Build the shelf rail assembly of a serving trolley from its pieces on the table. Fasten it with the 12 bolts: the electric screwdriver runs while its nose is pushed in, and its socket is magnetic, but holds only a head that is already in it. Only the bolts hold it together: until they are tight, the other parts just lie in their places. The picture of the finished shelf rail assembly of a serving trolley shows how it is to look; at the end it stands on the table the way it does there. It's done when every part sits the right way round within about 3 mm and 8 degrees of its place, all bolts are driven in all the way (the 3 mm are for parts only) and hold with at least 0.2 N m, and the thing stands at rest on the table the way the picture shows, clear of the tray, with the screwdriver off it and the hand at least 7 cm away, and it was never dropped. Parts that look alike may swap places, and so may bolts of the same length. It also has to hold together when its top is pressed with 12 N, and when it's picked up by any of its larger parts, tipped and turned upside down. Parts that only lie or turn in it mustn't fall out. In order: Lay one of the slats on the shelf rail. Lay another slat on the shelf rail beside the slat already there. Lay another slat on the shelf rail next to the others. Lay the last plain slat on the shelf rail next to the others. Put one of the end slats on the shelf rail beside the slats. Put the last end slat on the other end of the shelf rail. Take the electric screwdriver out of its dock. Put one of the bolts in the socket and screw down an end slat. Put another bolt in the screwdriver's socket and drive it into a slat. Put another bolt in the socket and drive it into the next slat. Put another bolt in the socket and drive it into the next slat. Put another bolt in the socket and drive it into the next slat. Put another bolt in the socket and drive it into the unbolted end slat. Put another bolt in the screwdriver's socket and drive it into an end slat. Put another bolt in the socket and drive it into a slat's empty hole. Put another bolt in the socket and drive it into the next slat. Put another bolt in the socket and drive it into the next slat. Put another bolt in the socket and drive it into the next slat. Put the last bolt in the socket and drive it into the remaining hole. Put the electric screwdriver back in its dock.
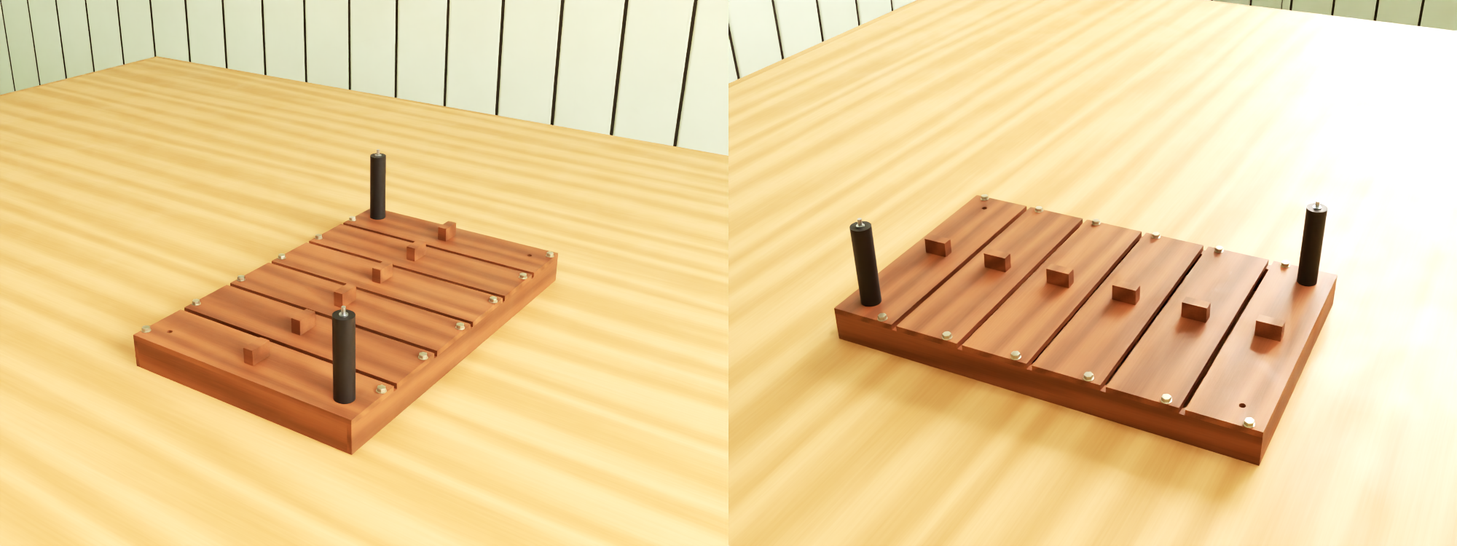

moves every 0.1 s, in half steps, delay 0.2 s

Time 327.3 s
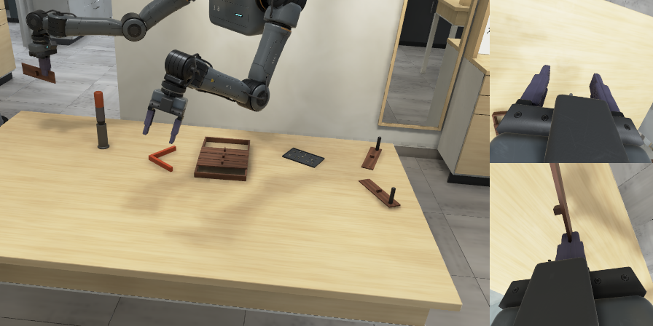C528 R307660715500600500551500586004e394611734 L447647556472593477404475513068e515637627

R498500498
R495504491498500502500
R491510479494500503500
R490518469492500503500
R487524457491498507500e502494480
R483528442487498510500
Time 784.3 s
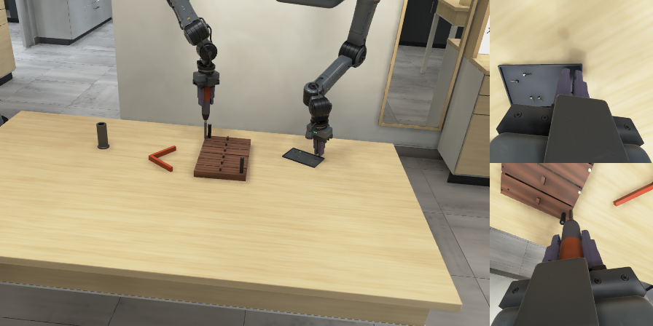C528 R472675695501600499415500448034e436579754 L589714674515598515571500430008e620625731

R500508498 L500516504
L500512502
hold
L502502500500498500500
L502502500500498500492
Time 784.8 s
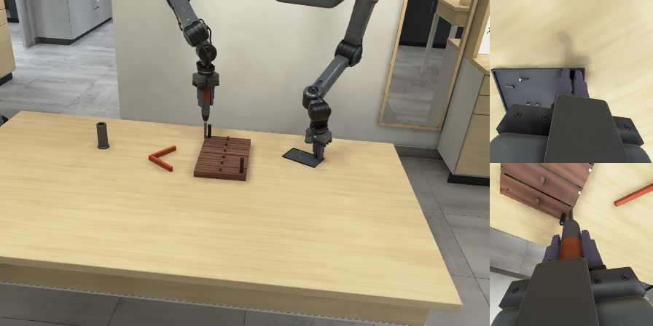C528 R472676694501600500415501448034e436579753 L589719675515598515572500430008e616624732

R500506500
hold
R500506500
hold
L502502502
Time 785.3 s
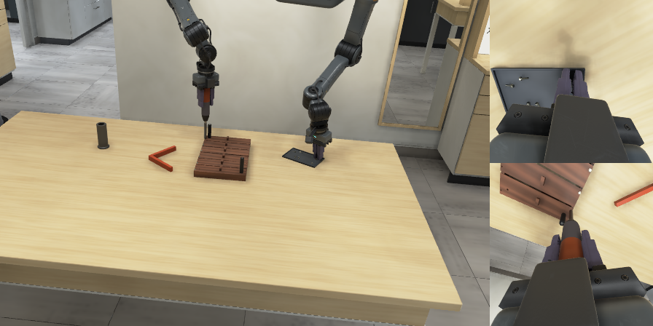C528 R472676694501600500415501448034e436579753 L589719674515598516572500431004e616624732

hold
hold
hold
R500506500
hold
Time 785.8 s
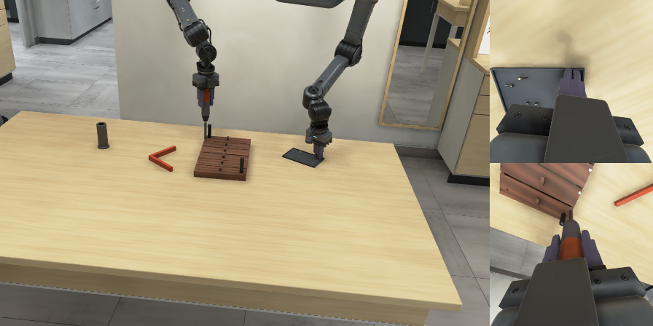C528 R472676694501600500415501447034e436580753 L589719674515598515572500431002e616624732

R500506500
hold
R500506500
hold
R500506500
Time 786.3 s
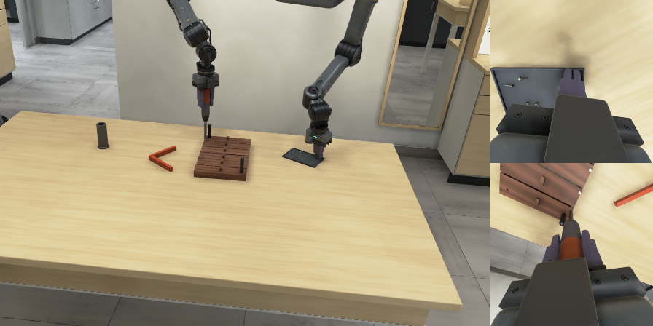C528 R472676694501600500415501448034e436580753 L589719674515598515572500431002e616624732

hold
hold
R500506500
hold
R500508502
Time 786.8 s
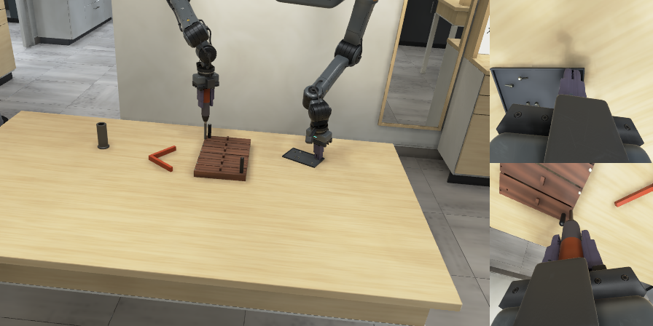C528 R472676694501600500415501448034e436580753 L589719674515598515572500431002e616624732

hold
R500506500
hold
hold
hold
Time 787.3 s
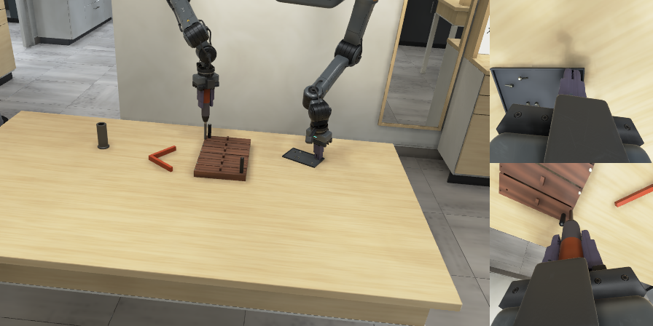C528 R472677694501600500415501448034e436580753 L589719674515598515572500431002e616624732

R500506502
hold
hold
hold
hold
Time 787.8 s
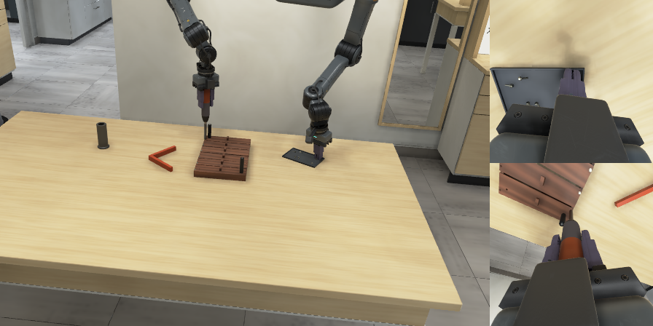C528 R472677694501600500415501447034e436580753 L589719674515598515572500431002e616624732

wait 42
L502500502
R500504500 L500494500500502500500
R500502502 L499482494500506502500
R498500504498500498500e495492507 L501466478502516504500
R497500510492500497500 L499456460505528507500
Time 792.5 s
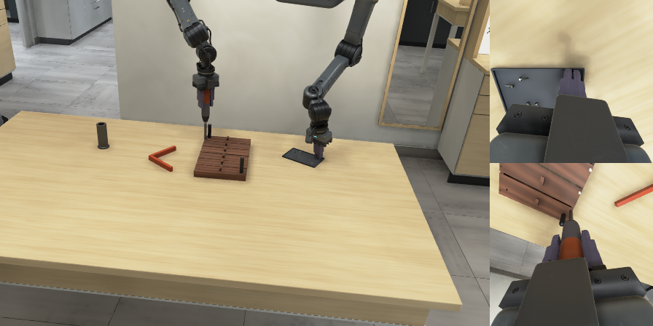C528 R472677694501600500415501448034e436580753 L589718674515598515572500431002e617624732

R494502519487500495500 L495450438506544513500
R493504525483500494500 L491452421508558517500
R491506529479500492500 L492460410508568519500
R492508533477502493500 L493466404507572521500
R492508535477502493500 L495472404505572522500
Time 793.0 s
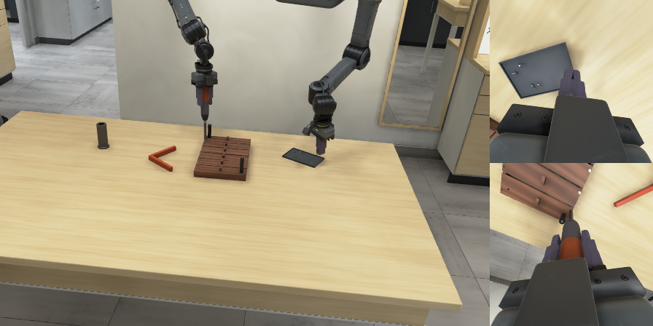C528 R470676698504599489415498447034e433575764 L588707661511598515544509411002e623626724

R492508533479500492500 L493476402503570522500
R491510527483500494500 L490478400501570522500
R494508521487500495500 L490480400499572522500
R496502515494500497500 L490480400497572523500
R497494508498500498500 L489480405496570521500
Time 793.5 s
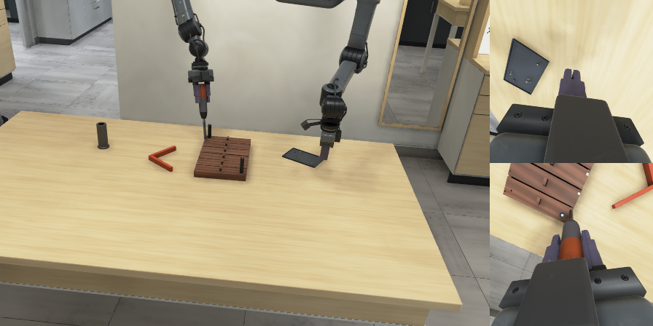C528 R468678707512593465414492449034e431565783 L586699634501599516474515405002e615625708

R494484503502500500500 L490484413496562519500
R494478497502500502500 L492488430496548515500
R498484496 L494494464497526508500
L499500492
hold
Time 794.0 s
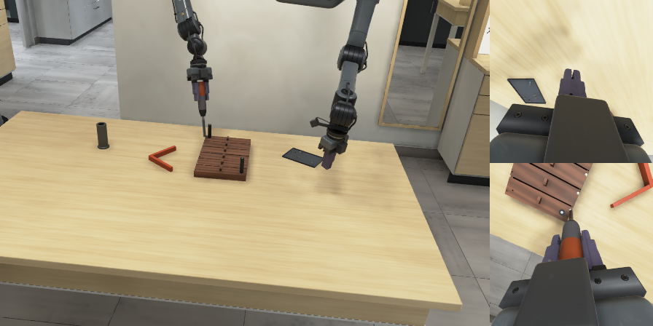C528 R467676709513592463414491449034e431561785 L583694610492598515422503438002e609618687

hold
hold
hold
hold
hold
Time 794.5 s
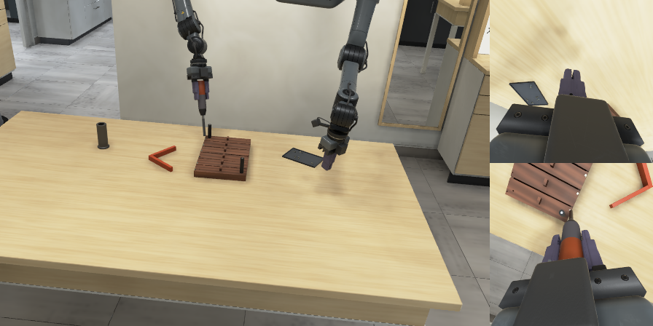C528 R467675709512592463414491449034e431561785 L583694609491598515420502440002e609618686

hold
hold
Re497494494
hold
R498496500
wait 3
